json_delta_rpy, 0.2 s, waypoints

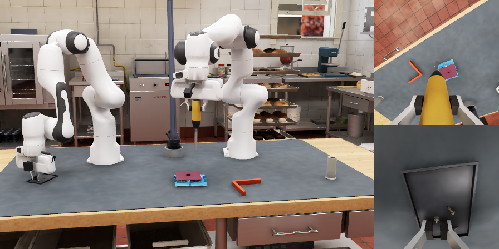R 319 -647 15, 0 0 -100, 59 81 0, 10. L 589 16 356, 1 -1 -100, -50 -87 0, 37. Camera 2123 -259 612, -97 15 -20, 15 99 0

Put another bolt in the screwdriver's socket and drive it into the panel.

{"right": {"position": {"x": 1.1, "y": -0.5, "z": -2.1}, "rotation": {"roll": 0.0, "pitch": -0.1, "yaw": -0.5}}, "left": {"position": {"x": 0.2, "y": -0.2, "z": 1.1}, "rotation": {"roll": 0.1, "pitch": 0.2, "yaw": -0.3}, "grip": 0.33}}
